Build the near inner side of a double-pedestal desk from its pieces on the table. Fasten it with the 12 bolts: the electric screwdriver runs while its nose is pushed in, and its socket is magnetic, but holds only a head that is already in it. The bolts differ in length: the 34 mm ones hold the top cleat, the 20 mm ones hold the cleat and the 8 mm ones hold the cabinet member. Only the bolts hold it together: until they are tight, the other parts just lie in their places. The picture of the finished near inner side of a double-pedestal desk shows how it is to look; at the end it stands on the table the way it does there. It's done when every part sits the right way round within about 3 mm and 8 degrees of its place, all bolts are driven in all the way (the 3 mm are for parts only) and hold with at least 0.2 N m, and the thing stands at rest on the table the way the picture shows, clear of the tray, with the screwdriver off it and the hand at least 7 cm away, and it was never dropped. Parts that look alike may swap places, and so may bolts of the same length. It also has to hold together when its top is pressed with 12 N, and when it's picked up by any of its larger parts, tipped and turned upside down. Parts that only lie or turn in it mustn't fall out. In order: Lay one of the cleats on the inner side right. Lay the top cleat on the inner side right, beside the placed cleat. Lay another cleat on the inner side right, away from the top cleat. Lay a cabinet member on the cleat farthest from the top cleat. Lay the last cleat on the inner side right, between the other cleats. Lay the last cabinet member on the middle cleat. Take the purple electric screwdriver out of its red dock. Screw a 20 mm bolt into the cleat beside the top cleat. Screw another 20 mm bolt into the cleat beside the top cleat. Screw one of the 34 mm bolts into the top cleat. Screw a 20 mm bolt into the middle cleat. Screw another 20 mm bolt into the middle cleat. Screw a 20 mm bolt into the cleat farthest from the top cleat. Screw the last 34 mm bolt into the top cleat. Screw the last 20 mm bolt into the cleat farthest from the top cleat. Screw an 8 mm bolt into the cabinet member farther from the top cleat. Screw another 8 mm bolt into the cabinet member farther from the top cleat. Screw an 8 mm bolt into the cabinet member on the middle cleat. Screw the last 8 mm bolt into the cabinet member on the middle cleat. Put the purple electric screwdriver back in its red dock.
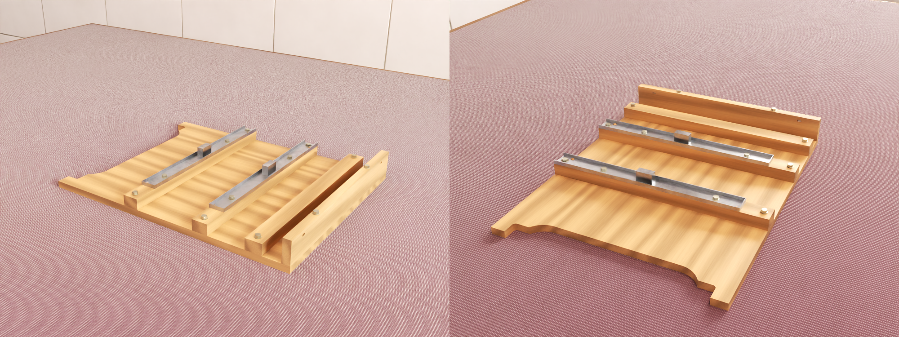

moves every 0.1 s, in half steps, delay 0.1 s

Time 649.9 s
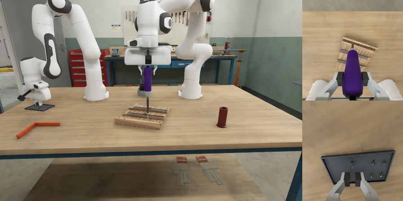C520 R325601510500600501406500535010e364453545 L500540442499600500400499496033e568451535

hold
hold
hold
hold
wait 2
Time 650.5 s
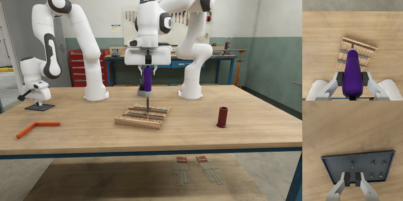C520 R325601510500600501406500535010e364453545 L500540442499600500400499496033e568451535

hold
hold
hold
hold
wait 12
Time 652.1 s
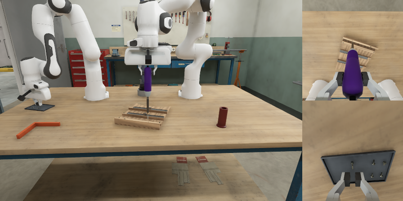C520 R325601510500600501406500535010e364453545 L500540442499600500400499496033e568451535

hold
hold
hold
hold
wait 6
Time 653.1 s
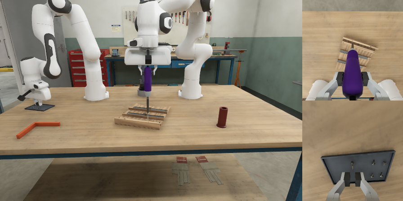C520 R325601510500600501406500535010e364453545 L500540442499600500400499496033e568451535

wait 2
R500502500500498500500 L501500502
R500508500500496500500 L501502502
R500512500500494500500 L502506499
R500516500500492500500 L502508499
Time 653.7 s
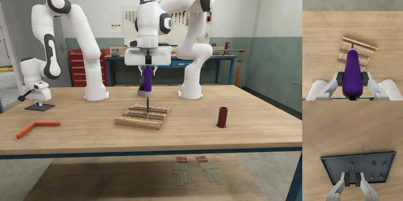C520 R325602510500600502406500533010e363454545 L500540443499600500400499496033e568451535

R500516500500494500500 L503512501
R500516500500496500500 L503510501
R499512498 L502510499
R500510500 L499506498
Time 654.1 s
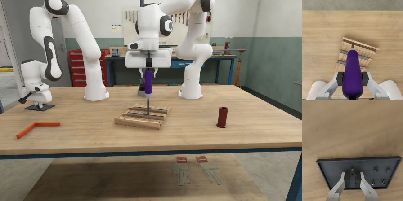C520 R325606510500600502404500530010e359456542 L501543443499600500400499496033e568451534

R500506500 L500506500
R500502500 L500502500
L500502500
R500500500500500500491
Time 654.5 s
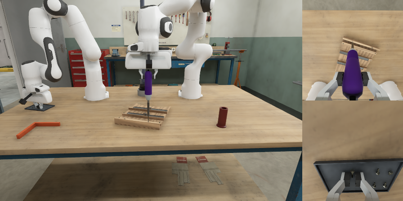C520 R325606510500600502404500530010e359457542 L501544443499600500400499496033e568452534

R500500500
hold
hold
hold
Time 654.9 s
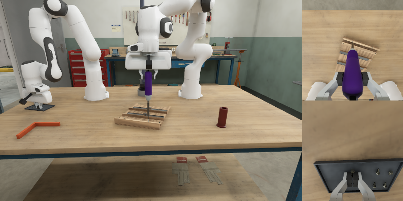C520 R325606510500600502404500530002e359457542 L501545443499600500400499496033e568452533

hold
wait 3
Re481504530
hold
hold
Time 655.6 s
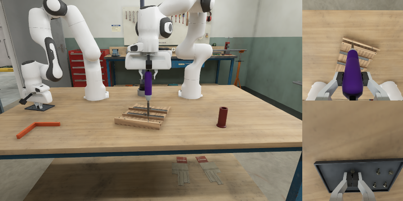C520 R324606510499600502404499530002e357457545 L501545443499600500400499496033e568452533

R503502501 L500498500
hold
hold
hold
hold
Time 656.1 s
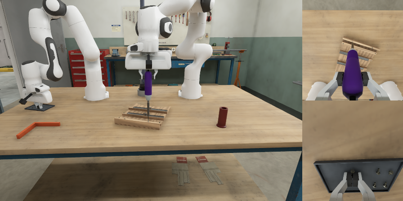C520 R325607510500600501404500530002e356457545 L500545443499600500400499496033e568452533

hold
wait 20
R500496500 L500500500
R500492500 L500502500
R499482498 L500506500
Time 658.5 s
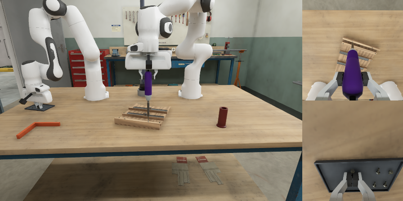C520 R325606510500600501404500530002e357457546 L500545443499600500400499496033e568452533

R501474497500502500500 L500508500
R506466492502508499500 L502512499
R513466487505516496500 L502514499
R521470480507524496500 L500516500
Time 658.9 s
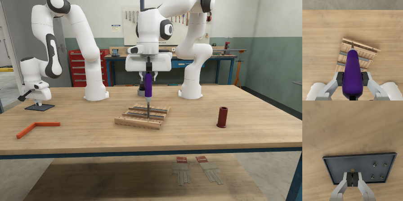C520 R326600509501600502406500533002e361454548 L501547442499600500400499496033e568452533

R526478476509530497500 L498516501
R531482473511532496500 L500516500
R534484469511534496500 L500512500e493502498
R536484469511534496500 L500508500500500500500
